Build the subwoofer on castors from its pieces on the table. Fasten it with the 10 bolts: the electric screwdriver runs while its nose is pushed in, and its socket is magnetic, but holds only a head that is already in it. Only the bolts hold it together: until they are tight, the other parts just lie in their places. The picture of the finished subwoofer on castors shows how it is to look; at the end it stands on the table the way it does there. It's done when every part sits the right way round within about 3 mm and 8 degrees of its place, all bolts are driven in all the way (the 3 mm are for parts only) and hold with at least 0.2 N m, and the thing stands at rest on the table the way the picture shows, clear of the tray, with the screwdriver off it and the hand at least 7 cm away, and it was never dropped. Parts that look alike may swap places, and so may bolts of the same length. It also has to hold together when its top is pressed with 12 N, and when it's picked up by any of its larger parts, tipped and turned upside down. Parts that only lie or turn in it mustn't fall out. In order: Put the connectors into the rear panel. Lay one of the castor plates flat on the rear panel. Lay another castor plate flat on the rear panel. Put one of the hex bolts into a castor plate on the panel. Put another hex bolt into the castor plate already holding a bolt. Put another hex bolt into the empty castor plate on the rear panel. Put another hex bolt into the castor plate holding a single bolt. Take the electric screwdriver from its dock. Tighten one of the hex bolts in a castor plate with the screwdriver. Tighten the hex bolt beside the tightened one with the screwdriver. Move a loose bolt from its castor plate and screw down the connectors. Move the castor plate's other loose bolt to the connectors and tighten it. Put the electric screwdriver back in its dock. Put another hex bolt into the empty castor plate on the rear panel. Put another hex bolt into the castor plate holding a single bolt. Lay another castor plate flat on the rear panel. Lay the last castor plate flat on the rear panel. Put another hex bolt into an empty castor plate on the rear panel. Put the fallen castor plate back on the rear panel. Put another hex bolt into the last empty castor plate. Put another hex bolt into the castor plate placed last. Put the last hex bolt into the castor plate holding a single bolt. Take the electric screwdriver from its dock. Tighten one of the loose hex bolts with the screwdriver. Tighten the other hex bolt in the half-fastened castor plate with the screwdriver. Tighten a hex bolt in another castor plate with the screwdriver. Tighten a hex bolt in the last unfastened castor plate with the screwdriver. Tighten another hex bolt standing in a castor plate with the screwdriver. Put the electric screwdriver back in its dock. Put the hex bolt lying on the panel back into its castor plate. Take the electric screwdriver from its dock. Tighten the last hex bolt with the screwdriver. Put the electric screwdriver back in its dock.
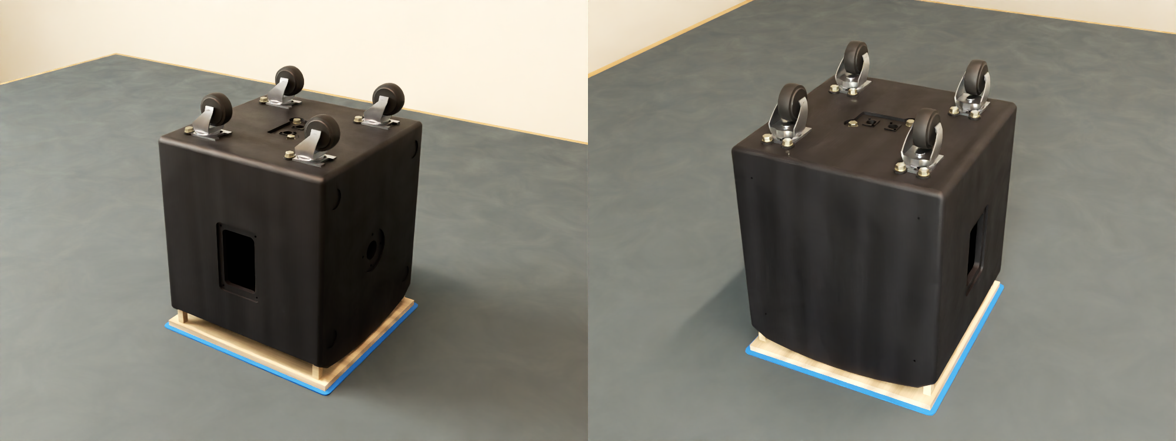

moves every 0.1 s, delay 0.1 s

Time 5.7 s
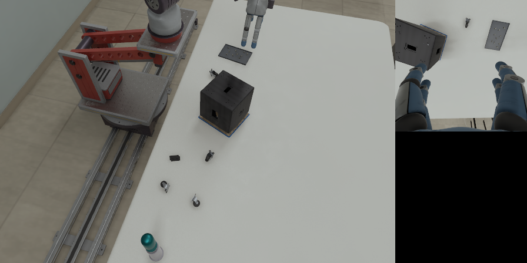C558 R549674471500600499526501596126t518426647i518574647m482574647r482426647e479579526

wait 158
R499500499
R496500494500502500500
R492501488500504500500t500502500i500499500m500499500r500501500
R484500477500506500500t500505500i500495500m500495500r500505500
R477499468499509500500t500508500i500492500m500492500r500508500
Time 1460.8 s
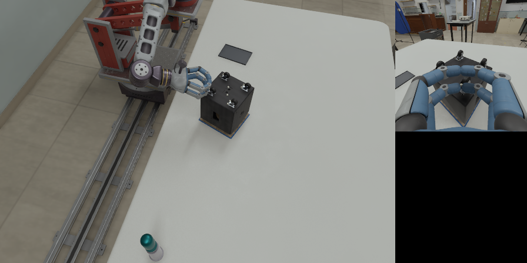C558 R510697426596527508508500400000t519493630i518506630m482508631r482491631e462661512

hold
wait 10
Ri500498499
R500502499t500501499i500499499m500497498r500503498
R499504499
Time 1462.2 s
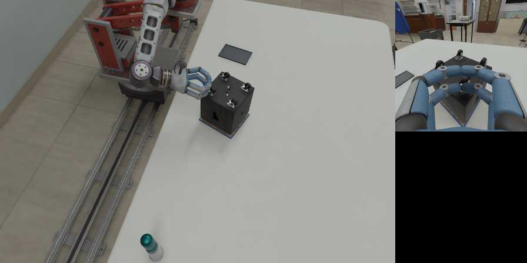C558 R510697426596527508508500400000t519493630i518506630m482508631r482491631e462661512

R499505499t500500499
R499504499i500499500m500498499r500502499
R500503499
R500502500
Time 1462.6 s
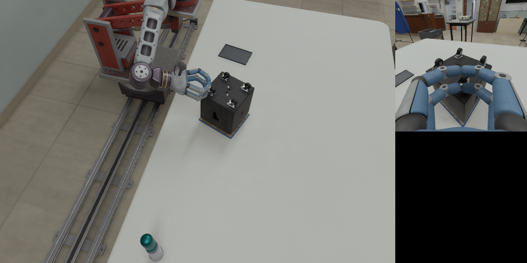C558 R510699425596527508508500400000t519493630i518507629m482508631r482491631e462663512

Rt500501500
hold
hold
Ri500500499
hold
hold
Ri500499500
Ri500499500
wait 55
R500501500
R499502500
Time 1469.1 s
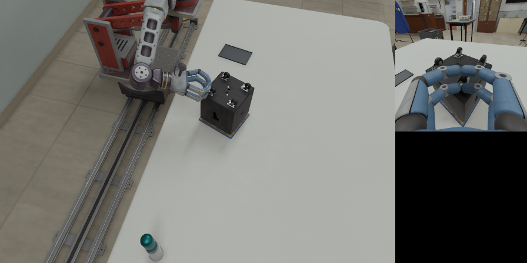C558 R510700425596527508508500400000t519493630i518507630m482508631r482491631e462663512

R499503500
R499503500
hold
R500501500
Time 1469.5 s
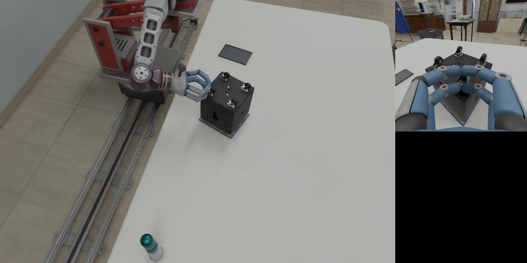C558 R510701425596527508508500400000t519493630i518507630m482508631r482491631e462664511

R500501500
hold
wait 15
R501501500
R501502500
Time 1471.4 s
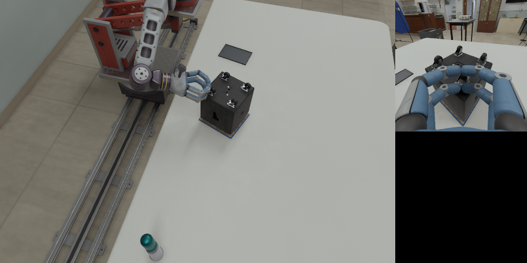C558 R509701425596527508508500400000t519493630i518507630m482508631r482491631e462664511

R501502500
hold
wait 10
R500501500
hold
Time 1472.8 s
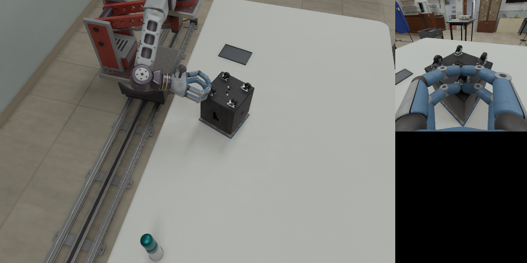C558 R510702425596527508508500400000t519493630i518507630m482508631r482491631e462664511

R500501500
hold
hold
hold
hold
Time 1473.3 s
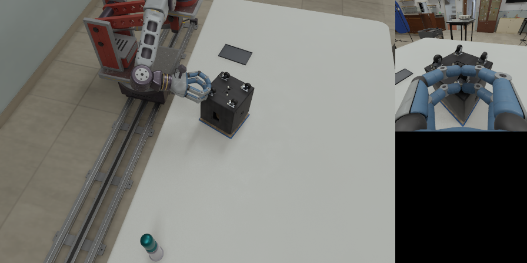C558 R510702425596527508508500400000t519493630i518507630m482508631r482491631e462664511

hold
hold
hold
hold
hold
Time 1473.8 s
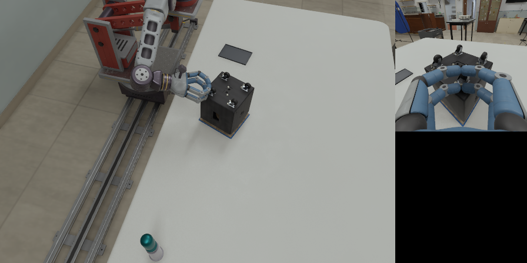C558 R510702425596527508508500400000t519493630i518507630m482508631r482491631e462664511

hold
hold
hold
R500501500
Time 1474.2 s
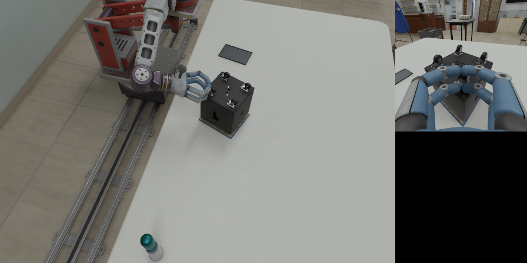C558 R510702425596527508508500400000t519493630i518507630m482508631r482491631e462664511

hold
hold
hold
hold
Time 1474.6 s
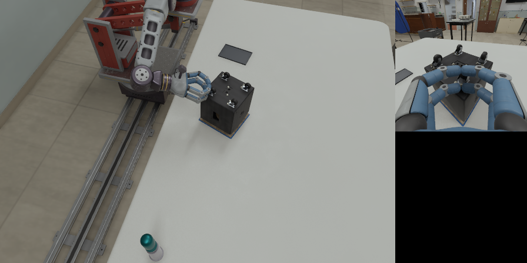C558 R510702425596527508508500400000t519493630i518507630m482508631r482491631e462665511

hold
hold
hold
hold
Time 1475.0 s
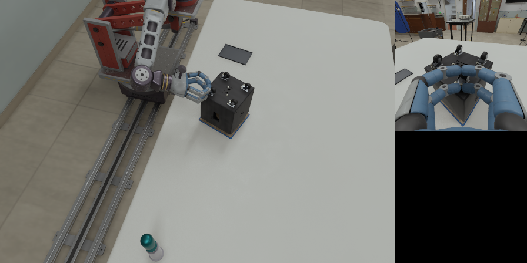C558 R510702425596527508508500400000t519493630i518507630m482508631r482491631e462665511

hold
hold
hold
hold
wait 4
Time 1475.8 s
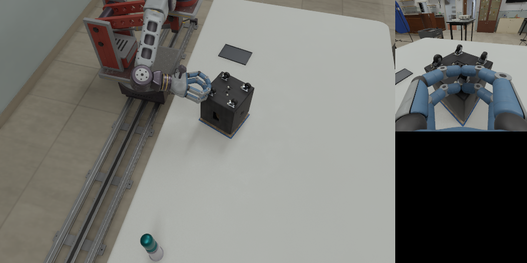C558 R510702425596527508508500400000t519493630i518507630m482508631r482491631e462665511

R499500500
hold
hold
Rt500499500m500499499r500501499
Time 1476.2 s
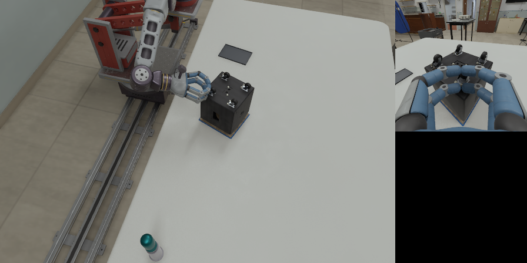C558 R510702425596527508508500400000t519493630i518507630m482508631r482491631e462665511

Rt500498500i500501500m500501499r500500499
Rt500497501i500503501m500502500r500498500
Rt500497500m500503500
Ri500503501
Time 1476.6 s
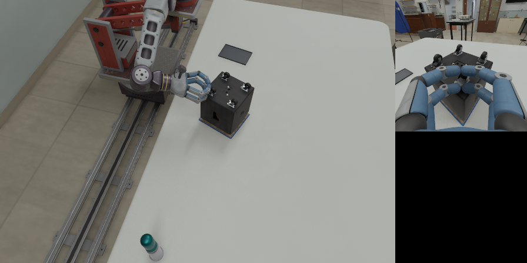C558 R510702425596527508508500400001t519491630i518508630m482509630r482491630e462665511

Rt500499500
Ri500501500
hold
hold
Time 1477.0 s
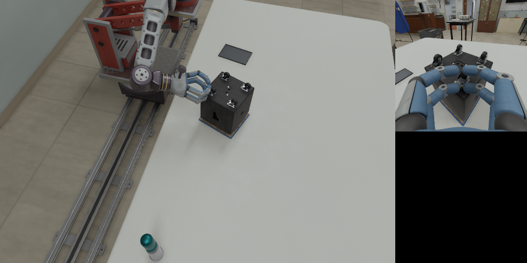C558 R510702425596527508508500400006t519489630i518511631m482511630r482489630e462665511

hold
hold
hold
hold
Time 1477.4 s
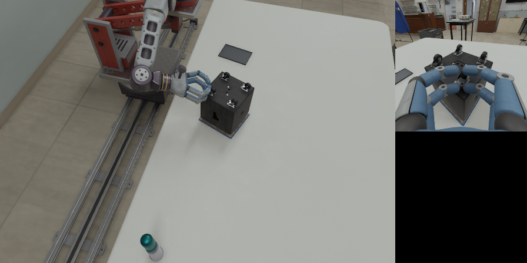C558 R510702425596527508508500400006t519489630i518511631m482511630r482489630e462665511

hold
hold
hold
hold
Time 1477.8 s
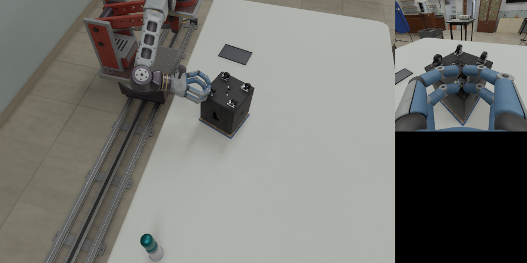C558 R510702425596527508508500400006t519489630i518511631m482511630r482489630e462665511

hold
hold
hold
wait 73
R500497500
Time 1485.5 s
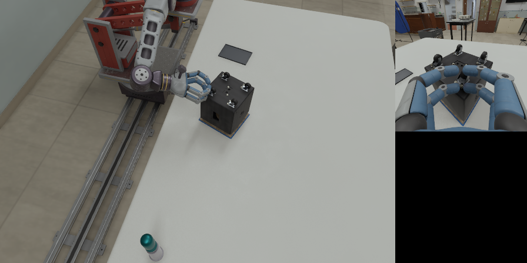C558 R510702425596527508508500400006t519489630i518511631m482511630r482489630e462665511

R500492499
R500484499
R500477499
R500469501
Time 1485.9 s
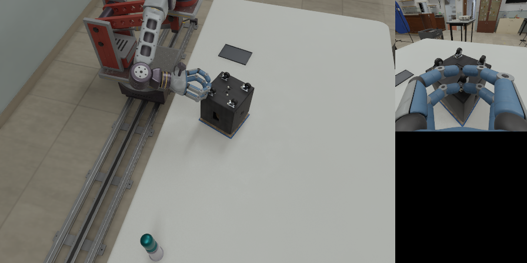C558 R509698425596527508508500400006t519489630i518511631m482511630r482489630e462664511

R500465501
R500469501
R500479500
R500489500
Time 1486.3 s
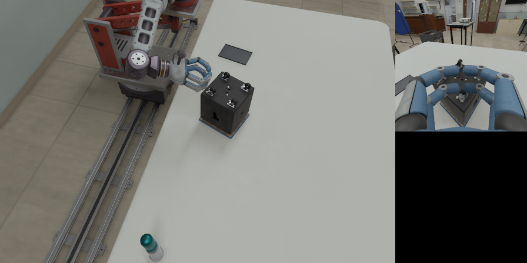C558 R509685425596528508508500400006t519489630i518511631m482511630r482489630e462657513

hold
hold
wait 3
B500495500
B500488500
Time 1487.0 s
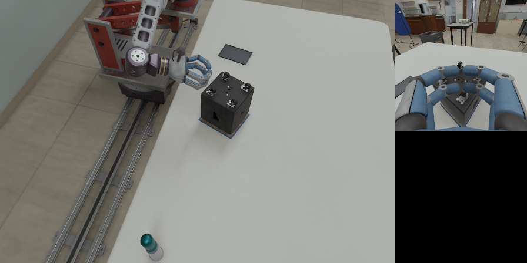C558 R509683425596527508508500400006t519489630i518511631m482511630r482489630e462656513

B500480500
B501473500
B501465500
B500458500
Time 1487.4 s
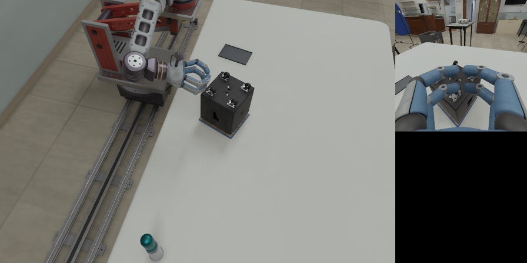C558 R508683418596527508508500400006t519489630i518511631m482511630r482489630e461656506

R499500500 B500452500
B501447500
B501442500
B500437500
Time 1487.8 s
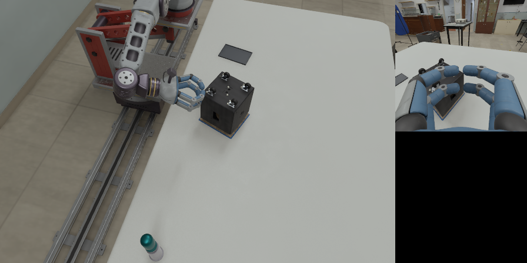C558 R503683399596527508508500400006t519489630i518511631m482511630r482489630e456656487

B500433500
B501430500
B501427501
B500426501
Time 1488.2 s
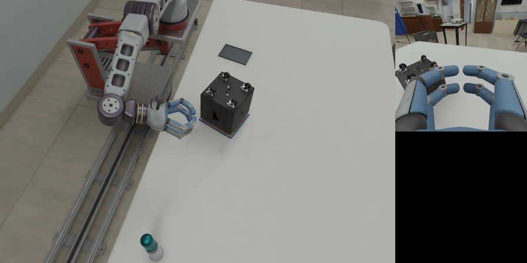C558 R496683373596527508508500400006t519489630i518511631m482511630r482489630e449656461

B500425500
B501425500
B501426500
B500428500
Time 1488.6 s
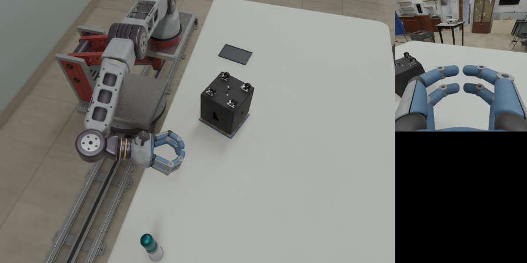C558 R488683342596527508508500400006t519489630i518511631m482511630r482489630e441656430

B500430500
B501433500
B501437500
B500442500
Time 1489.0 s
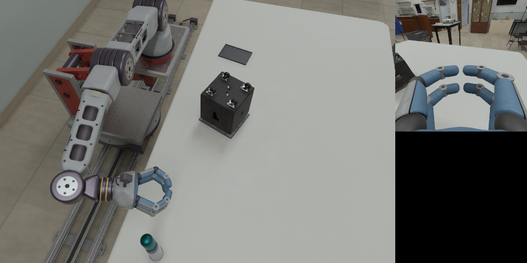C558 R481683314596527508508500400006t519489630i518511631m482511630r482489630e434656402

B500447500
B500452500
B500459500
B501466500
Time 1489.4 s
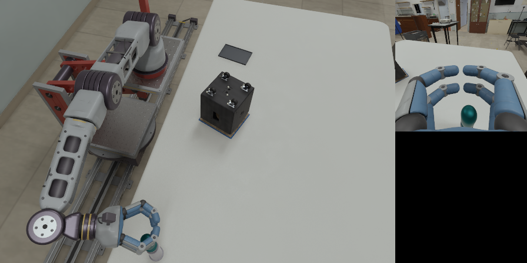C558 R475683292596527508508500400006t519489630i518511631m482511630r482489630e428656380

B501473500
B500480500
B499488500
hold
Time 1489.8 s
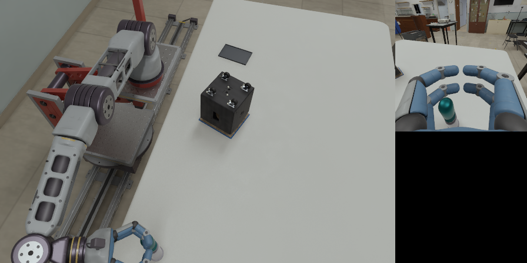C558 R472683280596527508508500400006t519489630i518511631m482511630r482489630e425656368

hold
hold
hold
hold
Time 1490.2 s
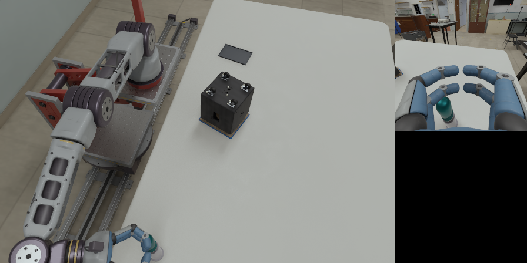C558 R472683279596527508508500400006t519489630i518511631m482511630r482489630e425656367

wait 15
R500500500499499501500
R500499501496498502500
R500499502492496505500t500497500i500503500m500503500r500497500
R499499504486494508500t500493500i500507500m500506500r500493500
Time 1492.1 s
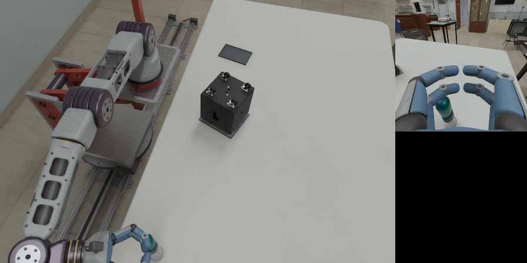C558 R472683279595529509510498401006t519489630i518511631m482511630r482489630e425657367

R498500505482490510500t500490500i500510500m500509500r500490500
R497498505478487512500t500489501i500511500m500511500r500489500
R498500504477485513500t500489501i500512500m500512500r500488500
R498498506476484513500t500489501i500512500m500512500r500488500
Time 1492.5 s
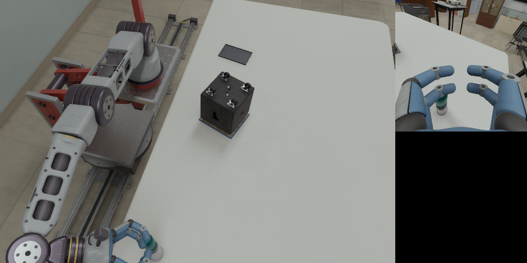C558 R471684281589544512524476406024t519480631i518520631m482519630r482480630e427655367

R498501506477483513500t500489503i500512504m500512504r500488504
R498499507477481513500t500489508i500512509m500512509r500488509
R498501506478479513500t500489512i500510512m500512513r500492511
R498501506479478513500t500489512i500508511m500511512r500493511
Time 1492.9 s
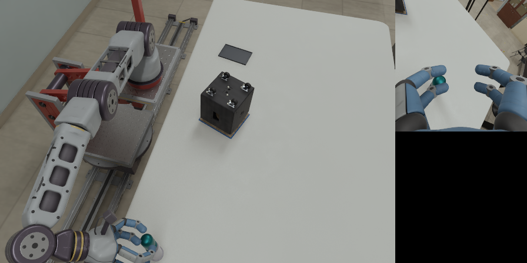C558 R470684283576563514552453428053t519466635i518534635m482534634r482466635e430650368

R499501505480477513500t500489507i500511507m500510507r500489508
R500501505481477512500t500489503i500512504m500510504r500487505
R499501505482477512500t500489501i500513502m500511501r500486502
R499501506483475512500t500490500i500511500m500510500r500489500
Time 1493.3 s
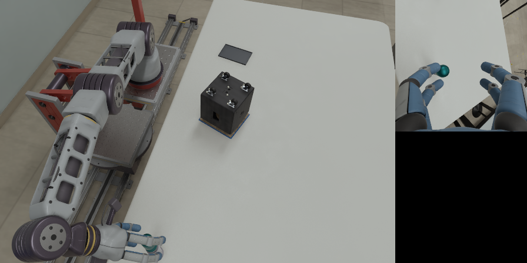C558 R468685286559579515578449465080t519452647i518547646m482548646r482453646e435645370

R500502505483473512500i500507500m500507500r500493500
R500503504484472512500i500503500
R500503504485471513500
R501505504486471513500
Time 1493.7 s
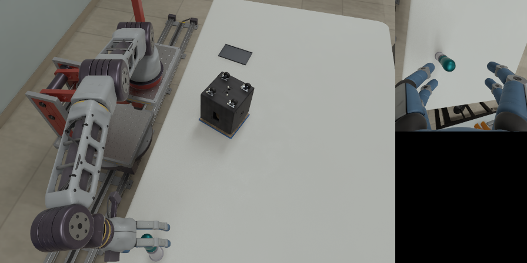C558 R468686288539591513591459510100t519442647i518558647m482558647r482442647e441636374

R501506504487470513500
R500506504489469513500
R501505504490470513500
R501504504491472513500
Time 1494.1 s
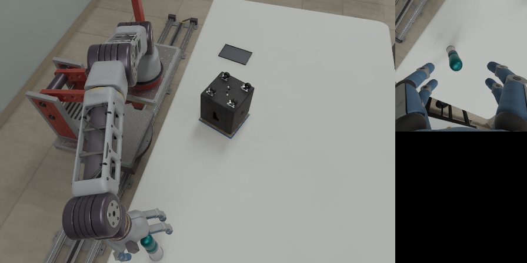C558 R467688289517598508582481554100t519442647i518558647m482558647r482442647e447628378

R500503503493477511500
R500503502496484507500
R500501502498491504500
hold
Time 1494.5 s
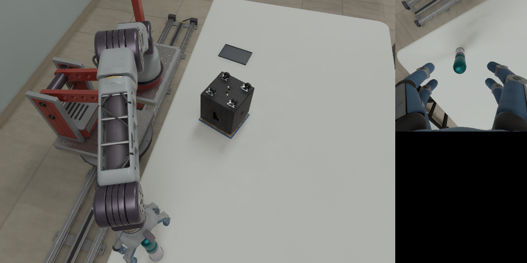C558 R466690290501600501561499580100t519442647i518558647m482558647r482442647e452622383

R500500500
hold
hold
hold
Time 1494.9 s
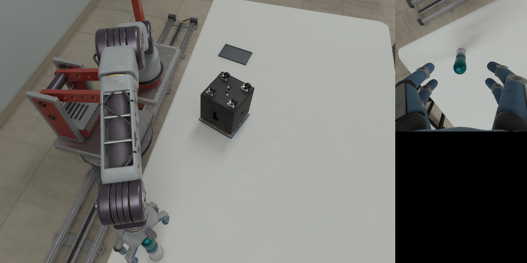C558 R466690290500600500558500581100t519442647i518558647m482558647r482442647e452621383

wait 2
Rt499499500i500501500m500501500r500499500
Rt499495501i500505501m500505501r500495501
Rt500490501i500511501m500511501r500489501
Rt500489501i500514500m500513500r500487500
Rt500490499m500510499r500490499
Rt500493499
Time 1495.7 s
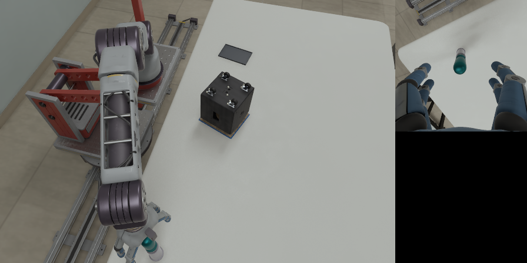C558 R466690290500600500558500581120t518432648i518569647m482569647r482431648e452621383

Rt500497499
Rr500499500
hold
hold
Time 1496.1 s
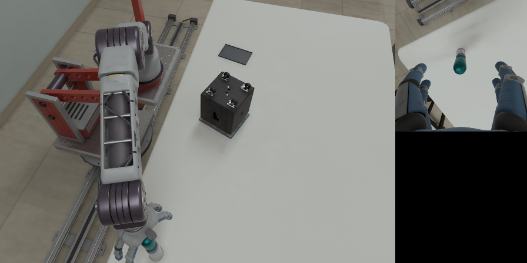C558 R466690290500600500558500581126t518426646i518574647m482573647r482426647e452621383

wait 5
R500503500t500504500i500497500m500496500r500503500
R500507499t500508500i500493500m500493500r500507500
R501514499t500510500i500491500m500490500r500510500
R501523499t500511500i500490500m500490500r500511500
R501529499t500508500i500490500m500490500r500511500
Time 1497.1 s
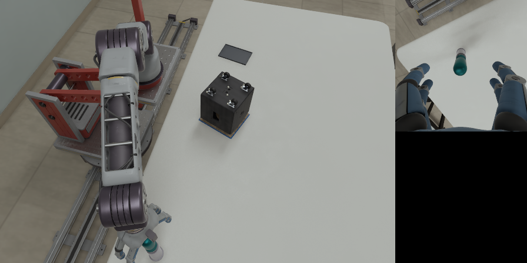C558 R467693290500600500558500581117t518434647i518567647m482566647r482433647e452622383

R500531499t500506500i500490500m500489500r500511500
R500529499t500505500i500490500m500489500r500511500
R499528499t500505500i500490500m500489500r500511500
R500527499t500506500i500490500m500489500r500511500
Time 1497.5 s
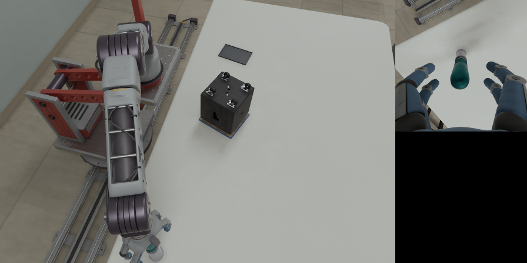C558 R467705290500600500558500581096t518443647i518555647m482554647r482446647e453624381

R500527500t500507500i500489500m500489500r500511500
R501523500t500508500i500489500m500489500r500511500
R501516500t500509500i500490500m500495500r500504500
R501508500t500509500i500496500m500495500r500505500
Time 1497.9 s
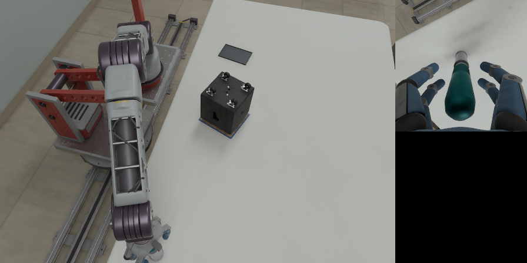C558 R467716289500600500558500581075t518451647i518543647m482541647r482459647e453628379

Rt500509500i500496500
Rt500499499i500496499m500496499r500504499
Rt500500499i500494499m500495499r500505499
Rt500500499
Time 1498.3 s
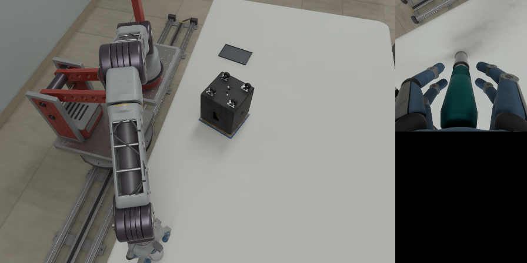C558 R467718289500600500558500581060t518461647i518536647m482536647r482464647e453628379

Rt500502500
R500501499t500502501i500499500
R501503499t500504501i500504501m500503501r500497501
R501504500
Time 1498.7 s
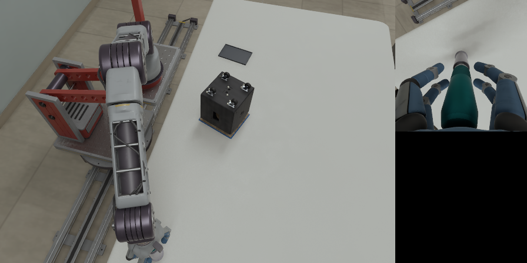C558 R467718289500600500558500581056t518461646i518532646m482533646r482467646e453628379

R500503500i500503500
R500503500r500499500
R499504500
R499505500
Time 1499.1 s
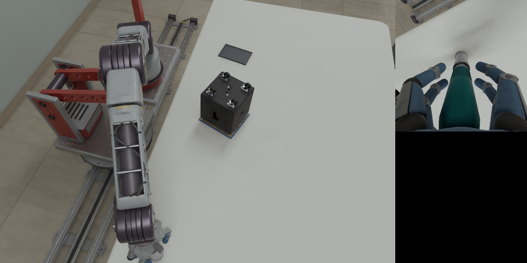C558 R467720289500600500558500581056t518464647i518536647m482535647r482464647e453629378

R499505499
R501500500
hold
hold
